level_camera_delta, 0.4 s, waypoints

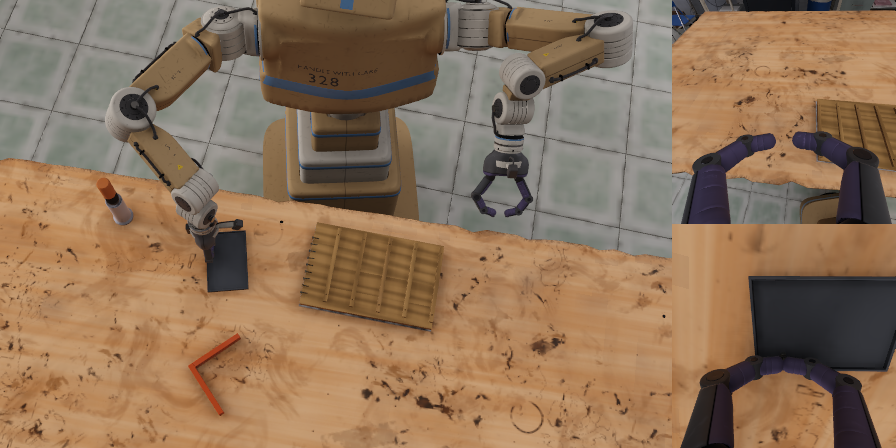R -261 1738 627, 0 100 1, 5 1 -100, 0, tips 0 -8 130, 0 6 130. L 383 1509 614, -3 67 -74, -100 0 4, 17, tips 0 17 130, 0 -16 130. Base. Camera 1742, 2 93 37, 100 -2 0

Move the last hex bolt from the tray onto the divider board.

R517474501498478499500t500502499i500498498 L500500500500500500501t500500500i500501500 B500500500
